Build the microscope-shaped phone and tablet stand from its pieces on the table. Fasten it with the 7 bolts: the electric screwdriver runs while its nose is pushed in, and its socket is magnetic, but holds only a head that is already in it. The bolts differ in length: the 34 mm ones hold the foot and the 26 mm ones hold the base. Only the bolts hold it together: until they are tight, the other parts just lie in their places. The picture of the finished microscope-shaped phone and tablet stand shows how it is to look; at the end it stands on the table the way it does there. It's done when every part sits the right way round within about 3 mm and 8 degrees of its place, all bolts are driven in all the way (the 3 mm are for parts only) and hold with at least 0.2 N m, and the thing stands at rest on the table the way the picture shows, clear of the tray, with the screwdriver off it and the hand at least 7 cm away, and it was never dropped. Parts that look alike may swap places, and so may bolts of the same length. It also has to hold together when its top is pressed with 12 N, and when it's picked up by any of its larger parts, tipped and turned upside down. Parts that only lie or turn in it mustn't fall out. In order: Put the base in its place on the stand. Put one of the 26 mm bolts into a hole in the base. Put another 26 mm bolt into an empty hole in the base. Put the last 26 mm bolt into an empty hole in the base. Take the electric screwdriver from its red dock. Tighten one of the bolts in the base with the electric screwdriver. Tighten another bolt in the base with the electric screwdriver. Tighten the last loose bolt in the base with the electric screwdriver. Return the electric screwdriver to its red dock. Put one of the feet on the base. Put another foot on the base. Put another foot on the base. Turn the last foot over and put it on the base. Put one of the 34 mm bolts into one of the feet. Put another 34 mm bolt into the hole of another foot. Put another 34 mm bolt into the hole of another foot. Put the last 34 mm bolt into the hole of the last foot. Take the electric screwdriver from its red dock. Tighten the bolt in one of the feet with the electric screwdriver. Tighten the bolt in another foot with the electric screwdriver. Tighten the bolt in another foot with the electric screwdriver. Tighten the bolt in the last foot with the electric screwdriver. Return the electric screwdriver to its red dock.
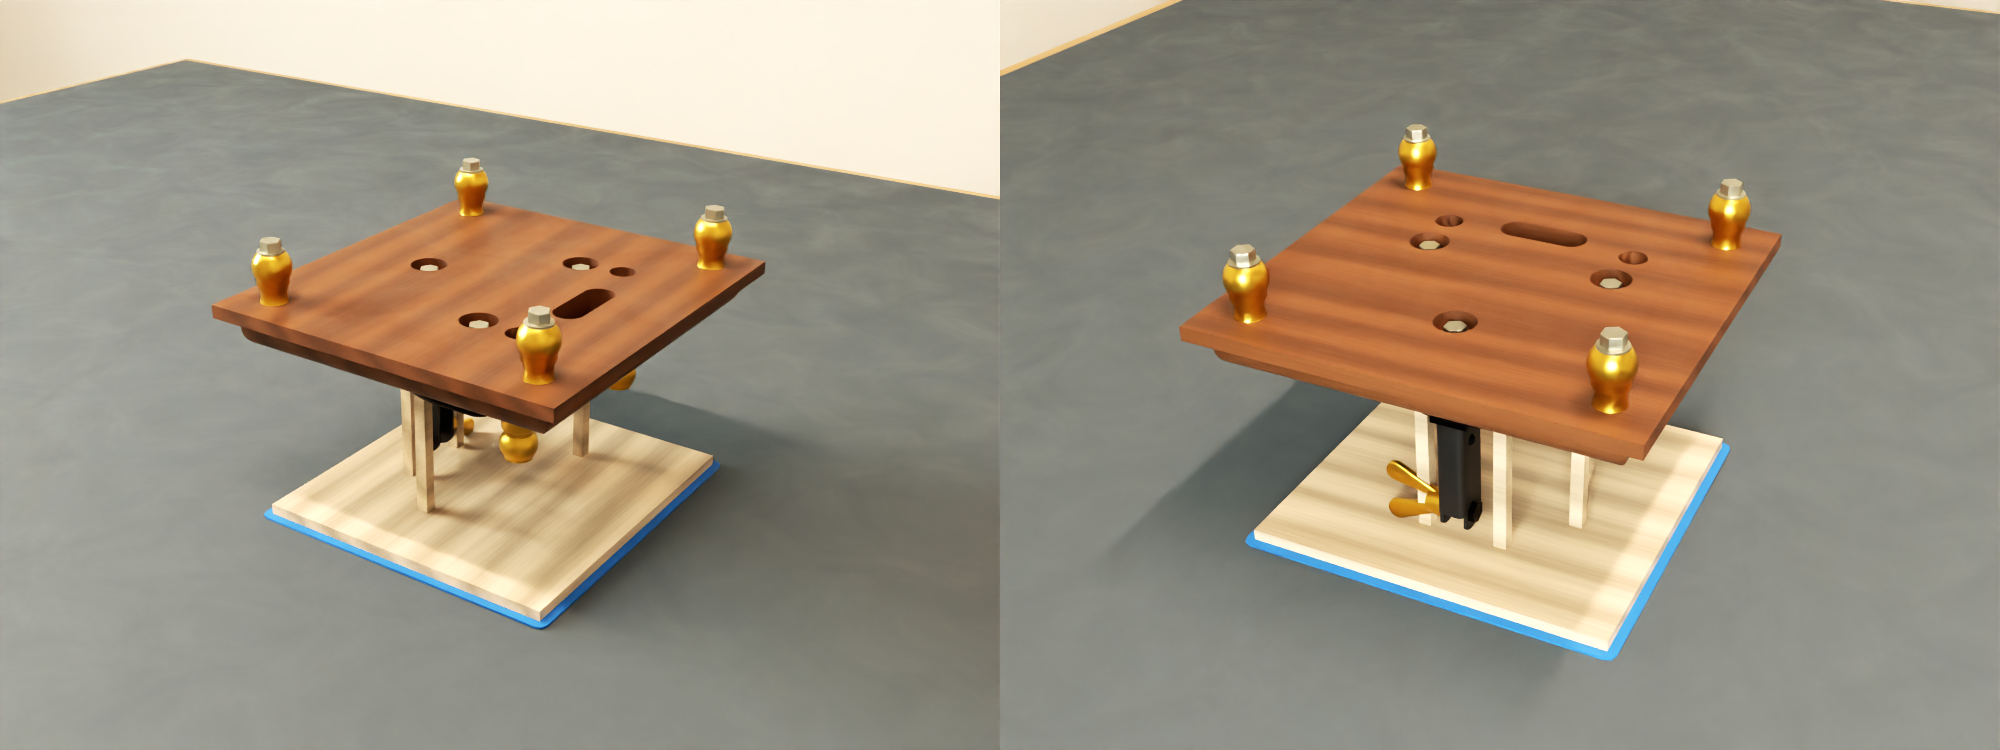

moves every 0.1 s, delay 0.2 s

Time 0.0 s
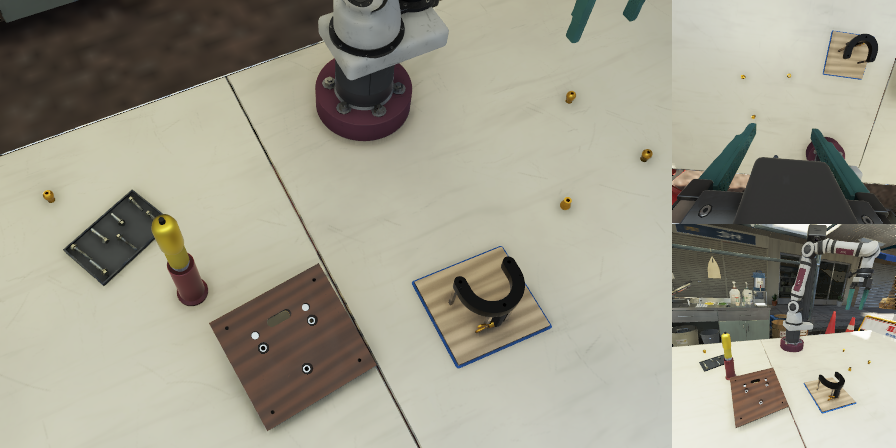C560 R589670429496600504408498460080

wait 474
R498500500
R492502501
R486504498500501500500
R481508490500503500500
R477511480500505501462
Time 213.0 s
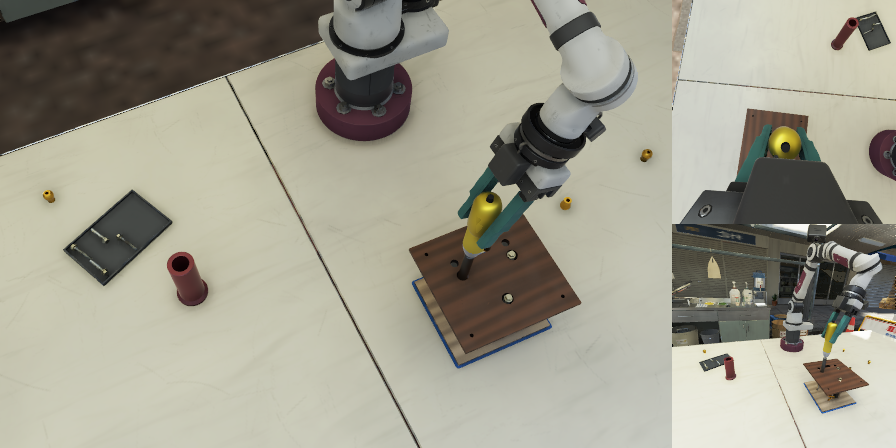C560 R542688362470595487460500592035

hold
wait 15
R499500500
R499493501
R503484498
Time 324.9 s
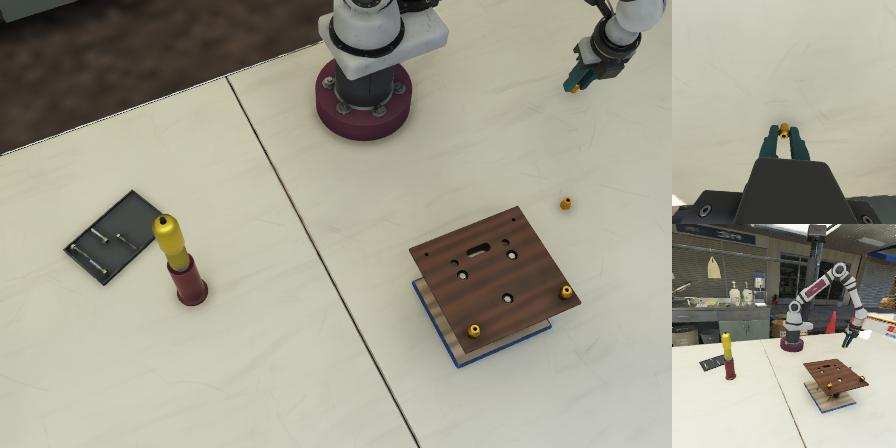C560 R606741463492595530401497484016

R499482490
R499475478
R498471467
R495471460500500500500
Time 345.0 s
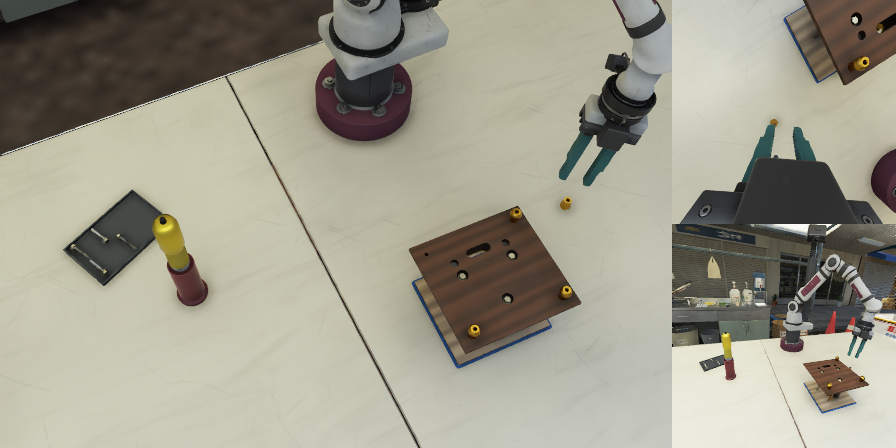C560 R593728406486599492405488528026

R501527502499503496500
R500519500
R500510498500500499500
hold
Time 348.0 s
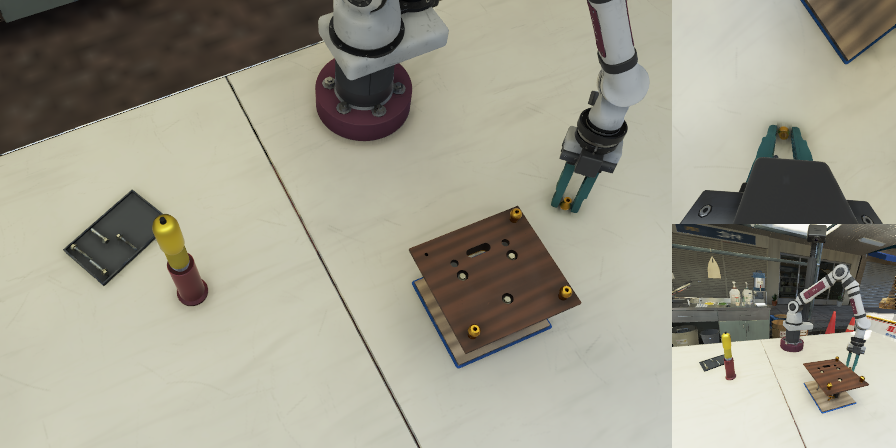C560 R595749406493599486407499537017

R500497500500500500496
R500493499
R499486499
R499481500
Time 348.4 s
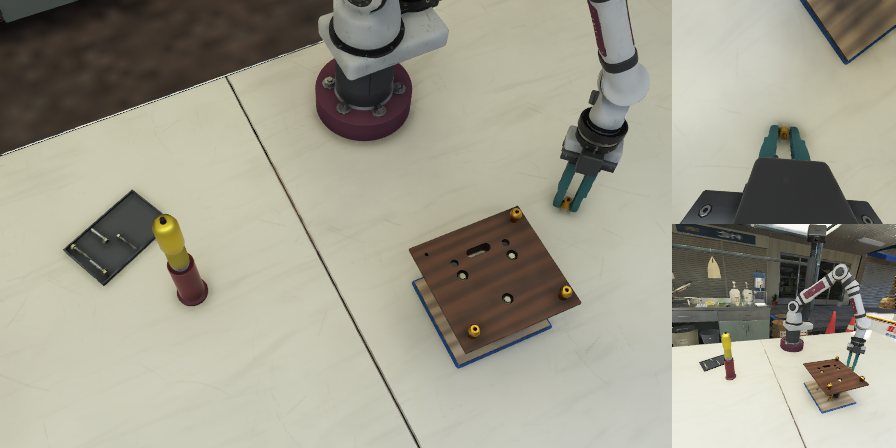C560 R595748406493599486407499536017

R499485500
hold
R500499500
hold
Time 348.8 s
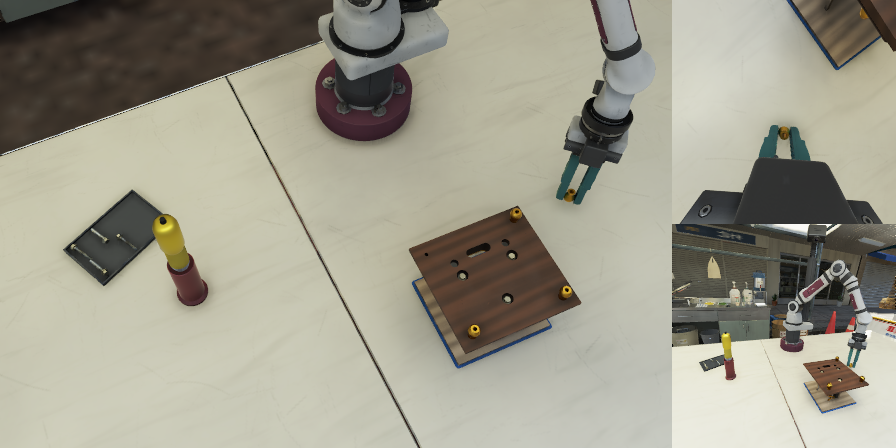C560 R594742406493599486407499536017

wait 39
R501498499
R502490496
R503481492501501499500
R501471484503502497500
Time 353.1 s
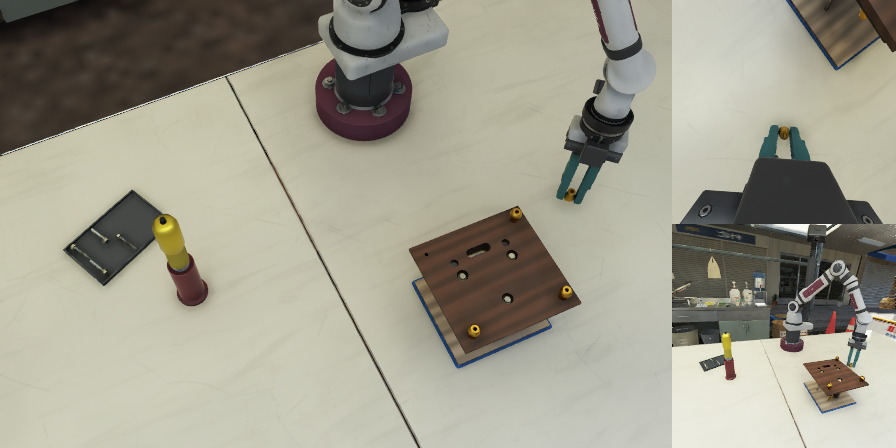C560 R595742406493599486407499536017

R496466476506503495500
R488467471510504493500
R481473470512505492500
R475476468513506491500
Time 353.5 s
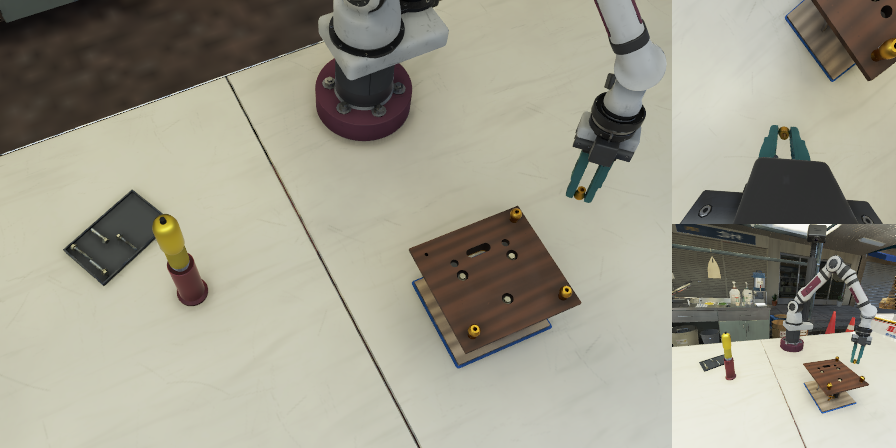C560 R595731400497600491408501539017

R471478467513506491500
R467478468513506490500
R463480470513507490500
R460485472514507490500
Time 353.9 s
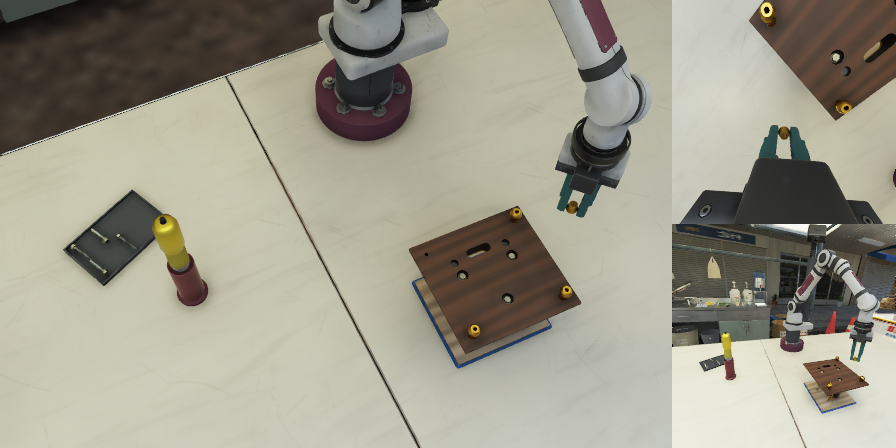C560 R585721387511599509412505547017

R458489475514506491500
R455491477514506490500
R453492480514506490500
R450496484515506490500
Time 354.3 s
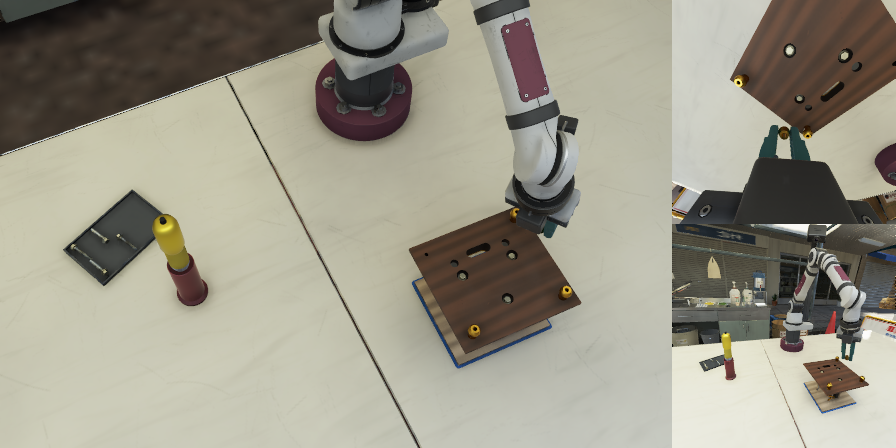C560 R569714375527593526418508556017

R448500489515506491500
R447503494515506491500
R447505498515506491500
R447512501515506490500
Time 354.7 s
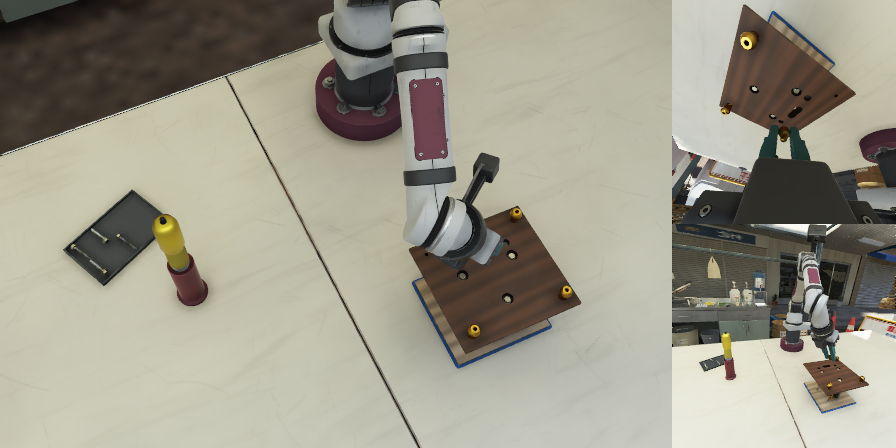C560 R549712368544580541425509565017

R450519505515506490500
R453527509515506490500
R458533512515506491500
R466540515515505491500
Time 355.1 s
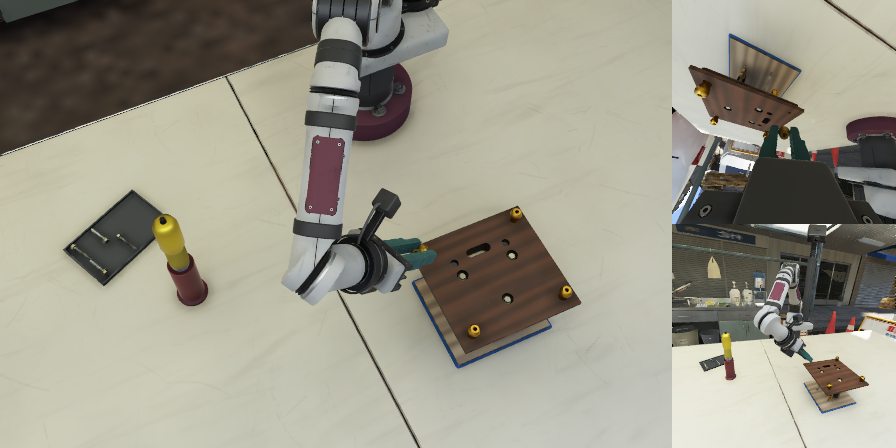C560 R528715368560563550432506573017

R474543516514505491500
R484543515511504493500
R492540512507503496500
R498533510504501499500
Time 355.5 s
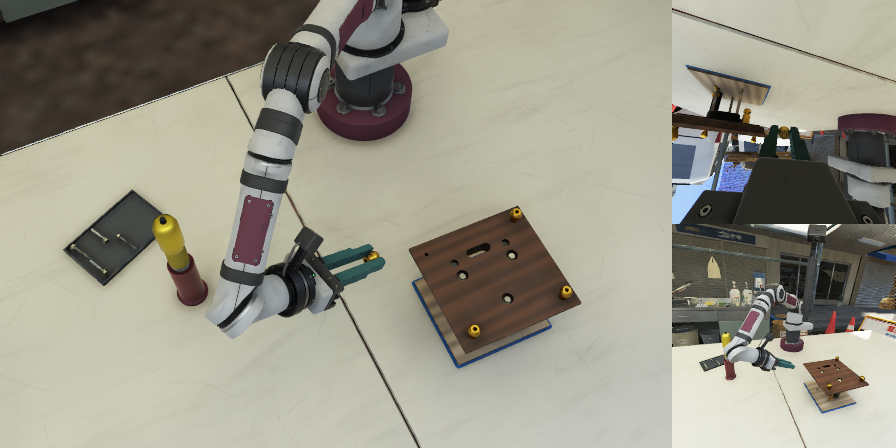C560 R514730374572542555439500579017

R501526507502500500500
R501520504
R501515502
R500508501
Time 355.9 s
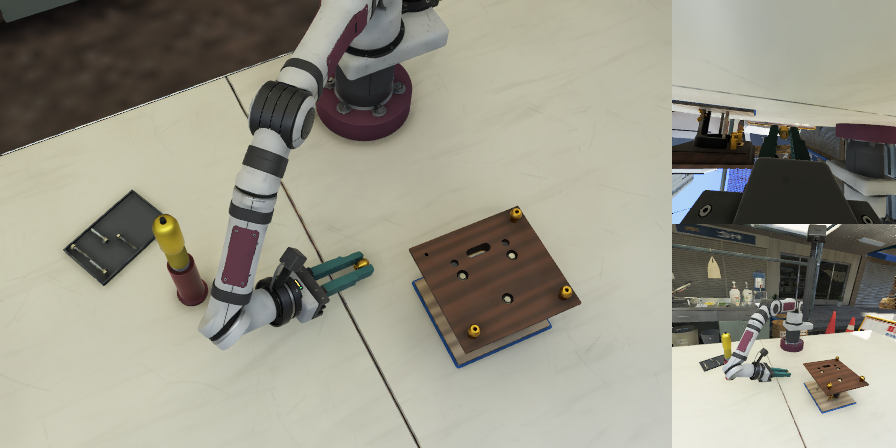C560 R512744378575534556441497581017

hold
hold
hold
hold
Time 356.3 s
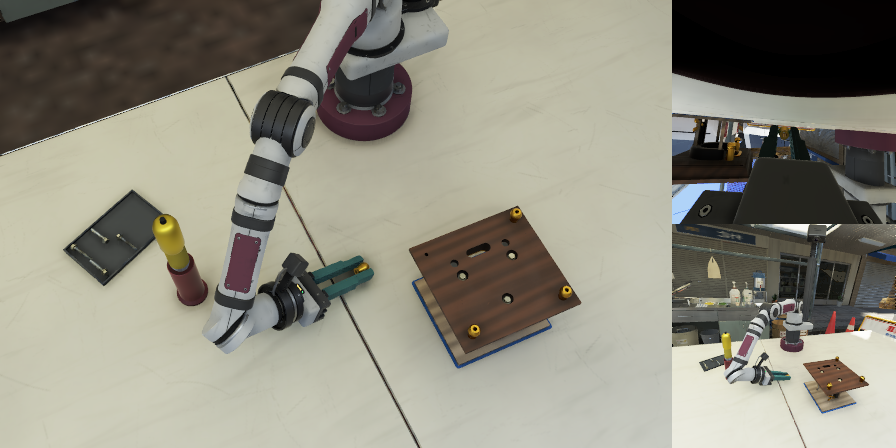C560 R512748378575535556441496581017

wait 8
R500501500
R500502500
R500503500
R500503500
hold
R501501500500500500514
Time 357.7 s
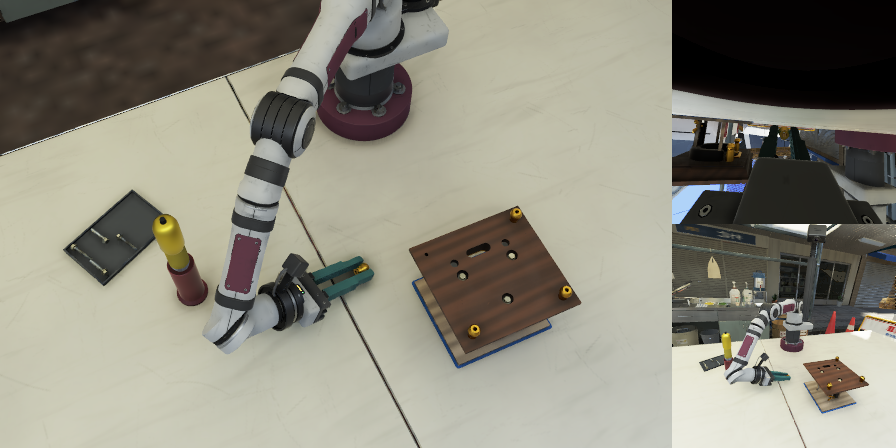C560 R512748378575535556441496581017

R501501500500500500510
hold
hold
hold
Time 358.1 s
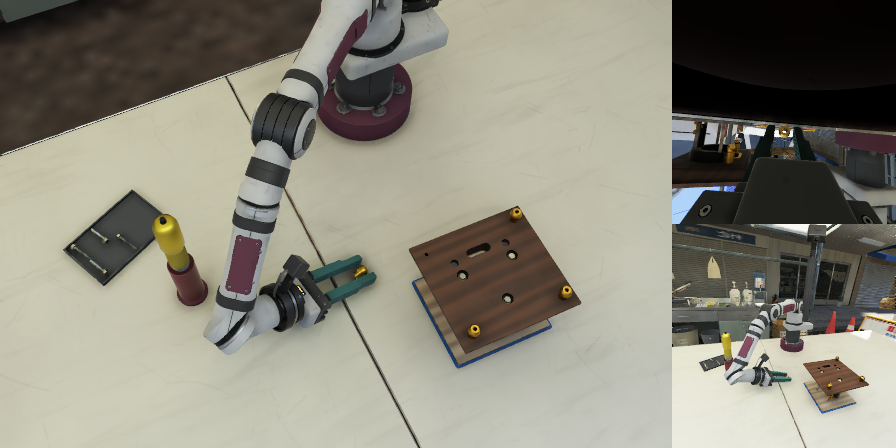C560 R512749378575535556441496581027

hold
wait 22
R500501500498501502500
R500500500495501506500
R499499500492500511500
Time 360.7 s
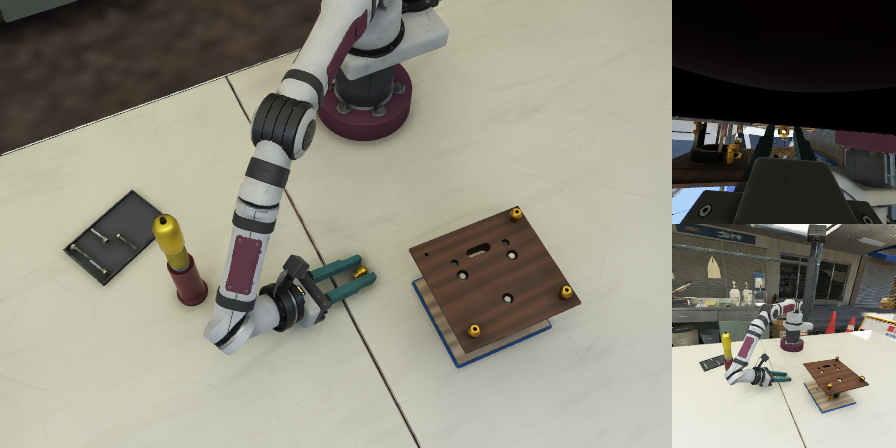C560 R512749378575534556441496581027

R499499500490500515500
R499499500489500517500
R499500500488500518500
R499500499487500519500
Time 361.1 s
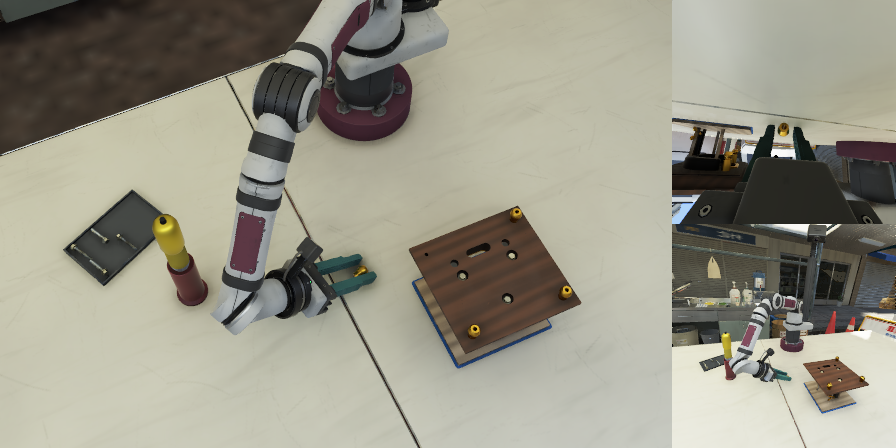C560 R512749378568553550443496582027

R499500499486500519500
R499501499486500520500
R499501499486500520500
R499501498486500520500
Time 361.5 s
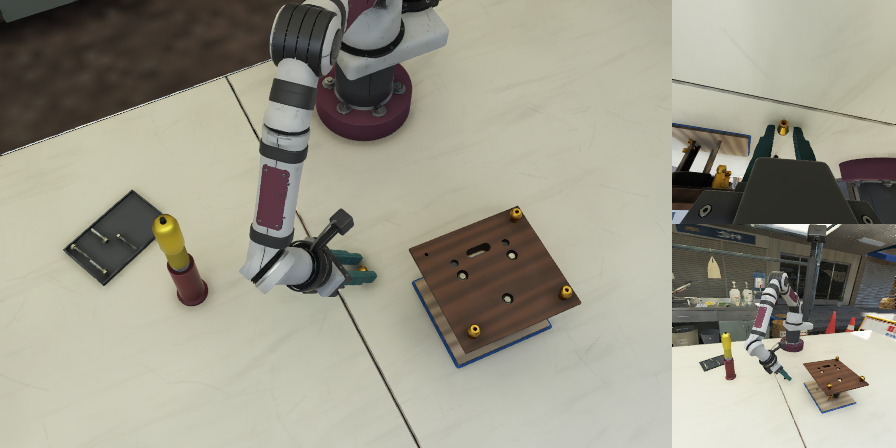C560 R511749378551577538444497583027

R499501498486500521500
R499501499487500519500
R499501499490500515500
R499501499493499510500
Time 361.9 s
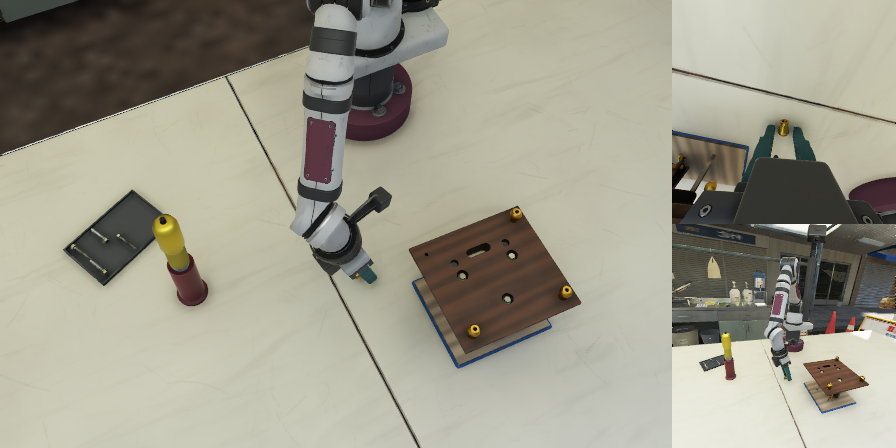C560 R511749377526594520445497584027

hold
R500501500499500501487
hold
hold
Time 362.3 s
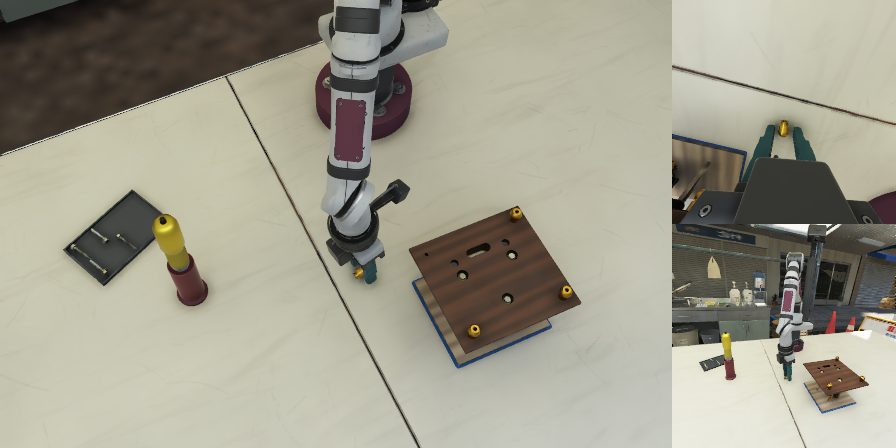C560 R511749377514598512445498584027

hold
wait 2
R500498500500500500496
R501494500
R501489500
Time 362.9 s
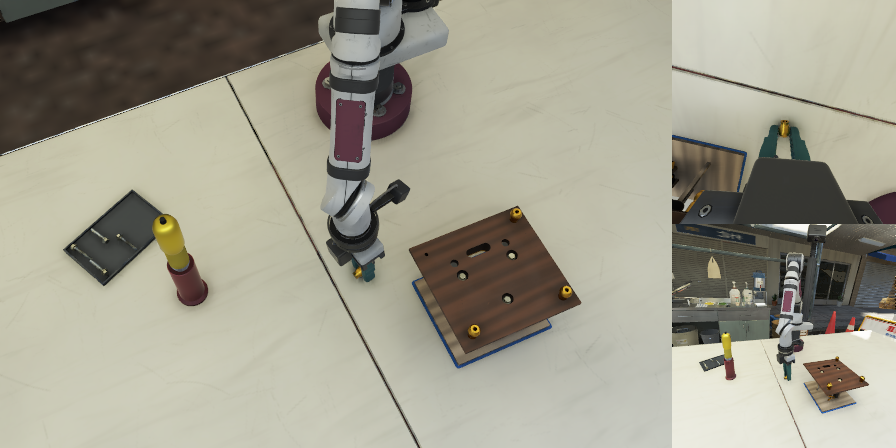C560 R511749377515598512445498584017

R500482499
R499482500
R499489500
R500497500
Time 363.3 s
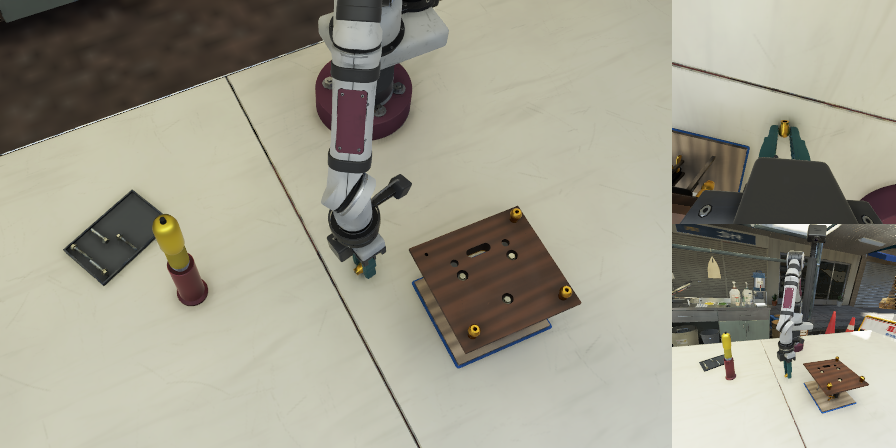C560 R511745377515598512445498584017

hold
hold
hold
hold
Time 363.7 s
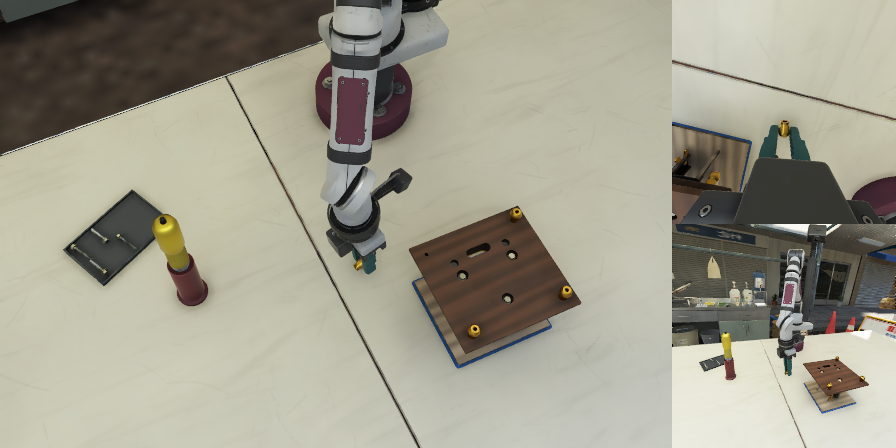C560 R511742377515598512445498584017

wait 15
R501495500501500499500
R502487500501501496500
R503481500504503491500
R505477501507505484500
R508474500509507479500
R511472498509508476500
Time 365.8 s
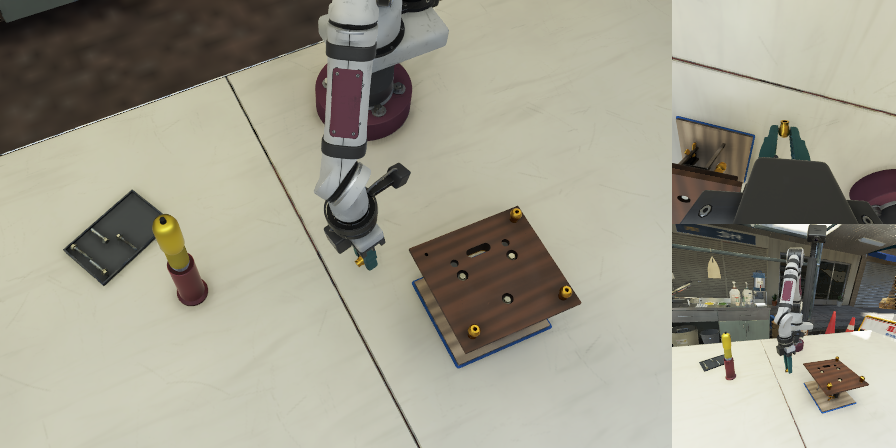C560 R511738377520597514447499585017

R513470497510508474500
R514468497511509472500
R515466496511509471500
R518466495511509470500
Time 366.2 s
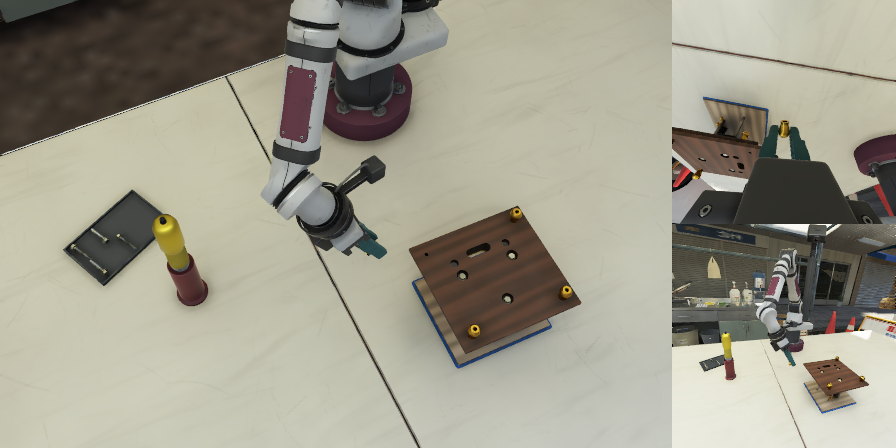C560 R515727377551583522456503590017

R521467494512510469500
R524470494512510469500
R525481493512510469500
R524495493511510469500
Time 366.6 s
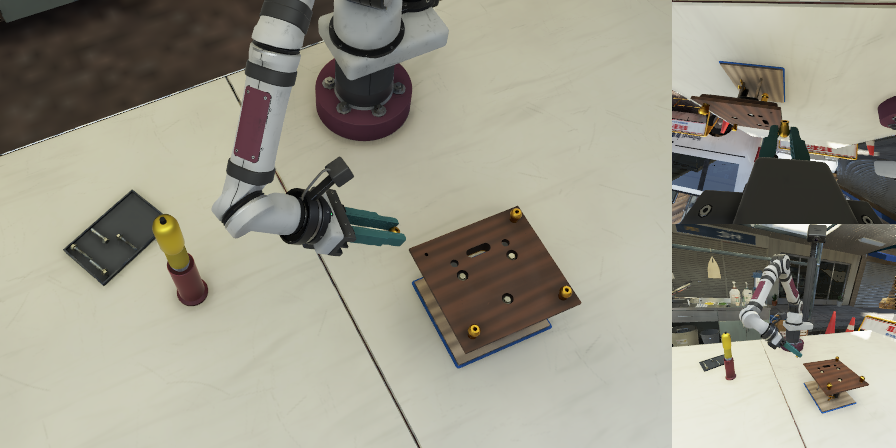C560 R523713375582553524470503595017

R519508494510509472500
R512515496509508478500
R506518498506505486500
R502517499503503493500
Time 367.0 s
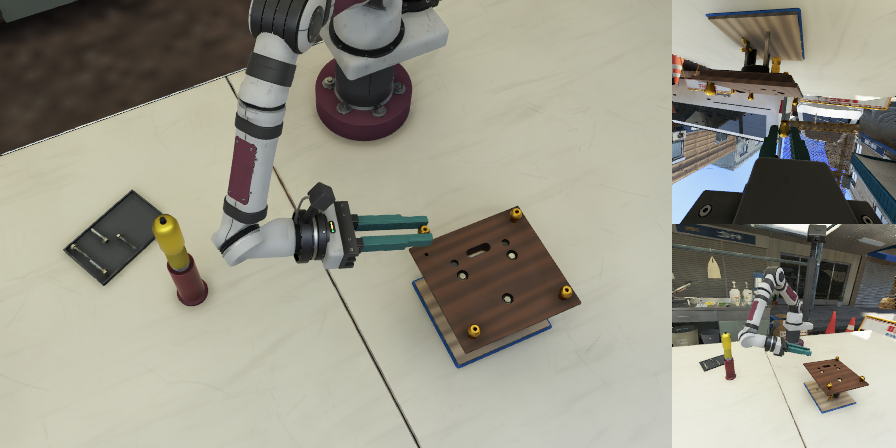C560 R532710373598511517483498599017

R501515500501501497500
R501512501
R501508501
R500504500
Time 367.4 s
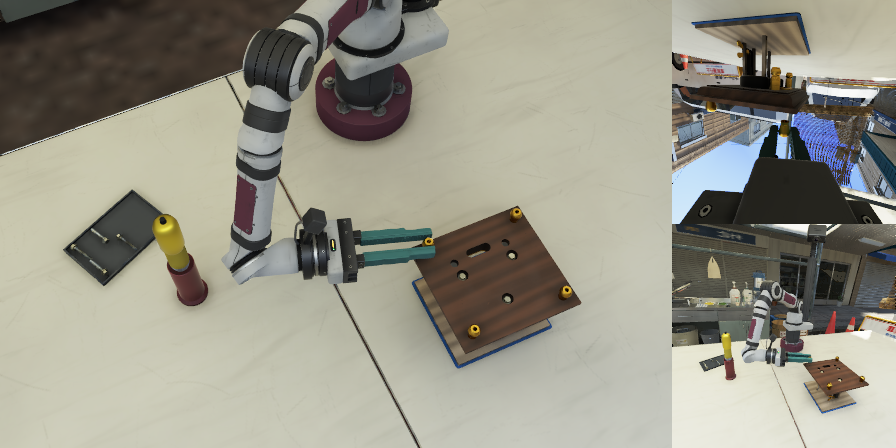C560 R534717372599496513487494599017

hold
hold
hold
hold
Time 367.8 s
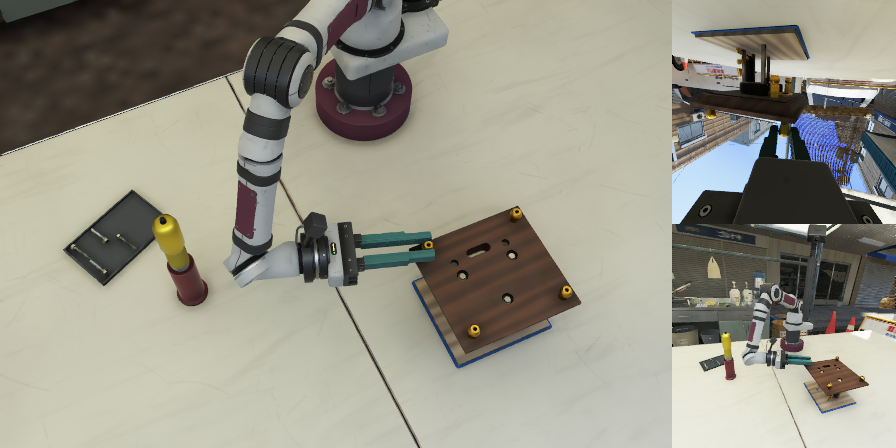C560 R534719372599496513487494599017

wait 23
R500501499
R500502498
hold
R500502500
hold
hold
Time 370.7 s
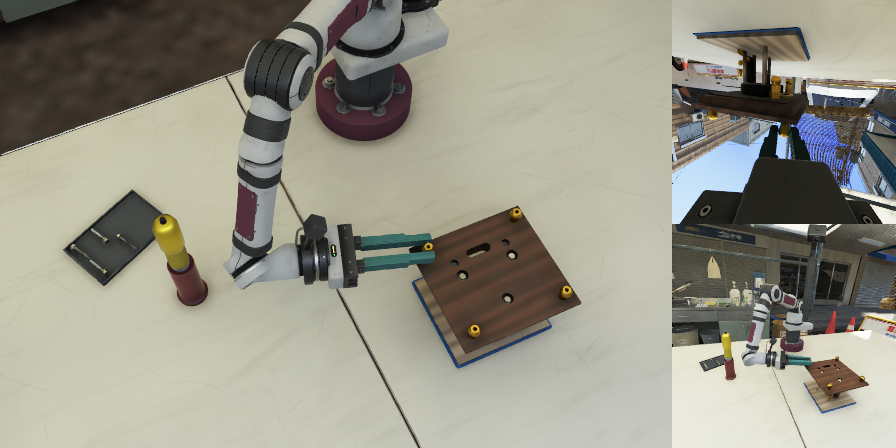C560 R534719372599496513487494599017

R500501501
R500501501500500499514
R500501500500500499510
hold
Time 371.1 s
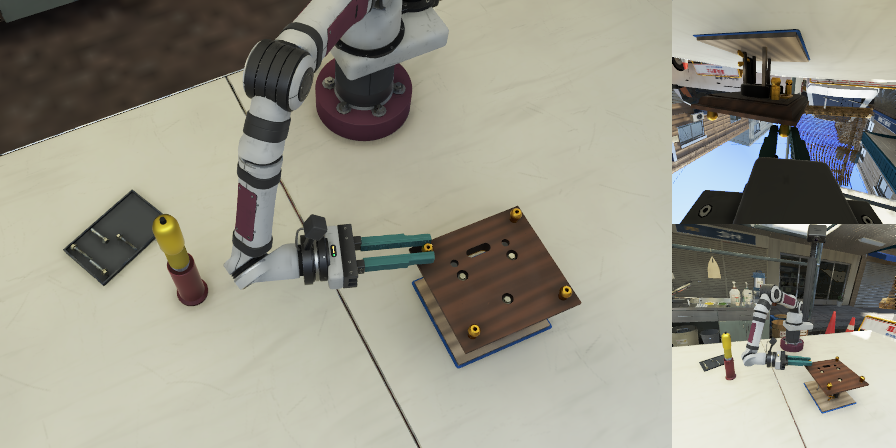C560 R534720372599496513487494599017

R500500500
hold
hold
hold
hold
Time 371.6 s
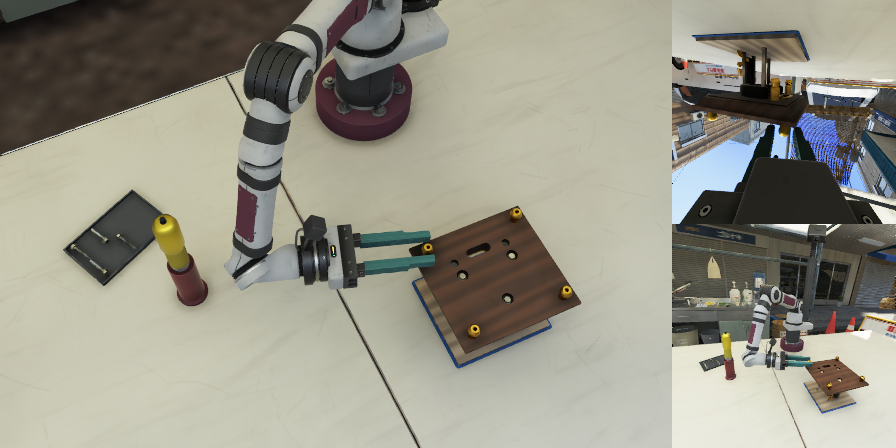C560 R534720372599496513487494599027

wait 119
R497498500
R492494499
R489489498499499503500
R489485497497495507500
R489480495494492513500
R486475493491490519500
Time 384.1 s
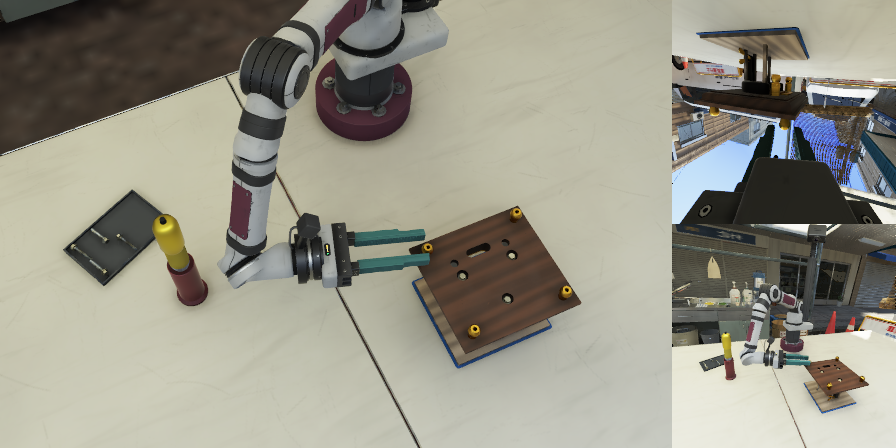C560 R531718372599497513487495599027

R479473488489491524492
R471474482488493527500
R464476477488498527500
R458479473488503524500
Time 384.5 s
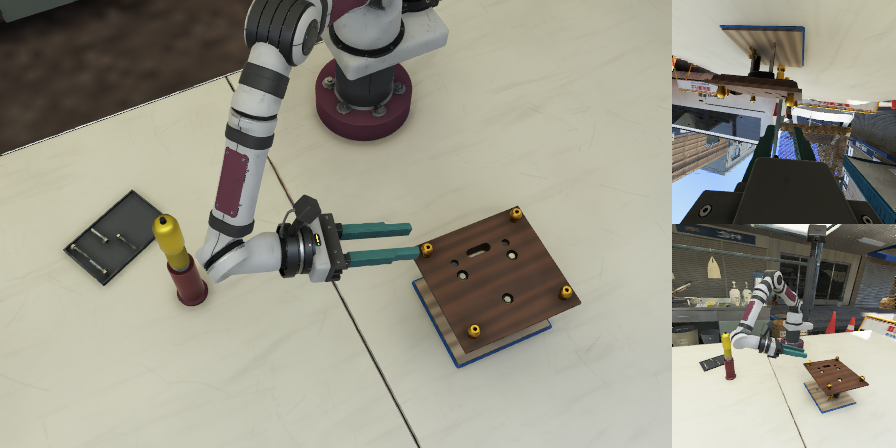C560 R525708368594524524475501597026

R453485472490507521500
R450492474491509518500
R448498477493511516500
R445501480494512514500
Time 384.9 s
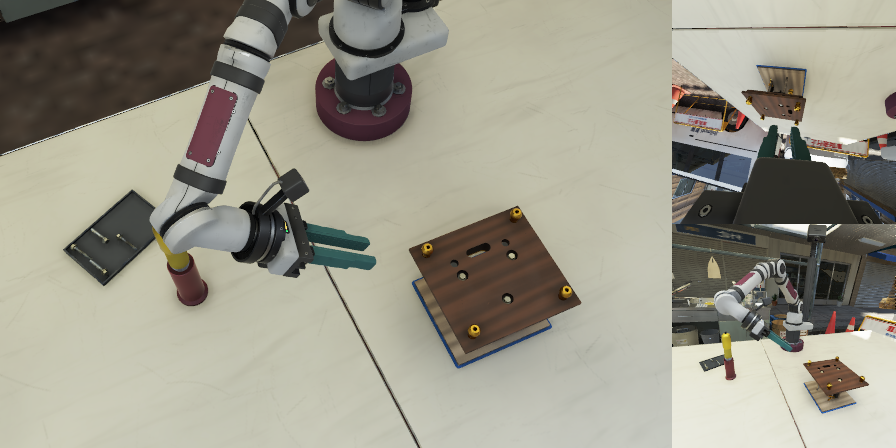C560 R508699358580558515476508597019

R444504484495513512500
R444508488496513511500
R443512492496513510500
R443514496497513509500
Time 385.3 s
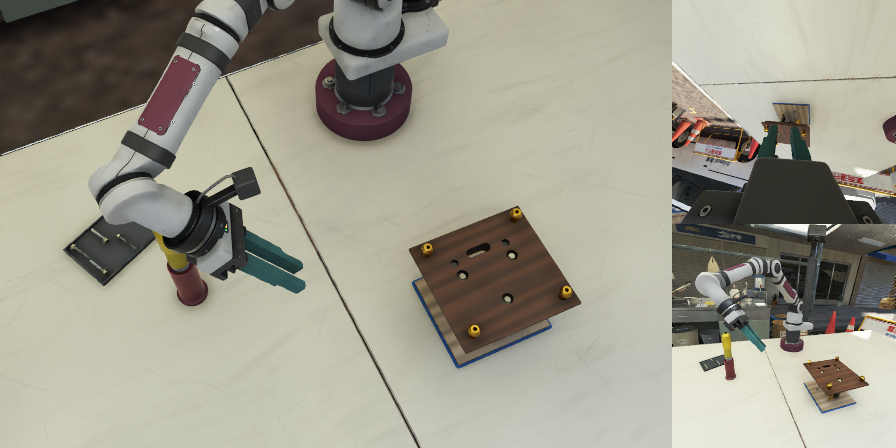C560 R485699350567574498489513599019

R444517500499514508500
R445521504500514507500
R447523507500514507500
R450523511501514507500
